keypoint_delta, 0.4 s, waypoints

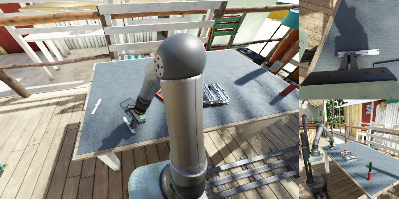R -105 612 334, -38 88 -28, -58 0 81, 6. Base. Camera 629, 0 74 67, 100 0 0

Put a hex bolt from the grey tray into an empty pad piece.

R501500502
